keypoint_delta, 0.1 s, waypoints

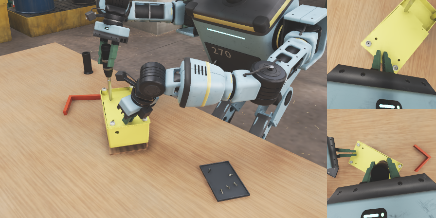R -188 398 981, -21 93 -30, -81 0 58, 33. L -109 530 841, -39 83 40, 71 0 71, 7. Base. Camera 656, 0 51 86, 100 0 0

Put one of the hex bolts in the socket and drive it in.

R498499500473500517527500479 L498501499503500503497500497 B500500500
